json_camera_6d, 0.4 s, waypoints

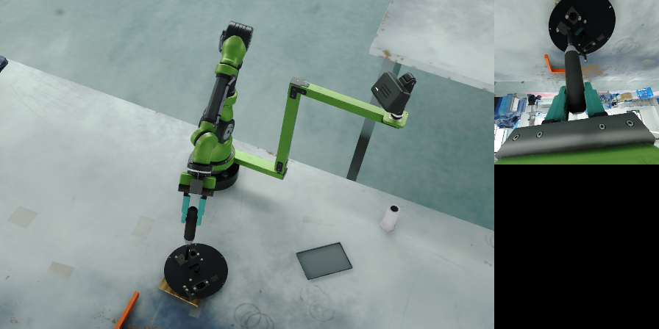R -151 149 1733, -16 98 7, 99 16 4, 31. Camera 2383, 9 -66 -75
{"arm": {"position": [-0.151, 0.149, 1.733], "rotation": [-0.032, -0.081, 0.996, 0.986, 0.161, 0.044], "gripper": 0.031}}

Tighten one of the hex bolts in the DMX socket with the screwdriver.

{"arm": {"position": [-0.151, 0.150, 1.737], "rotation": [-0.024, -0.076, 0.997, 0.987, 0.157, 0.036], "gripper": 0.000}}
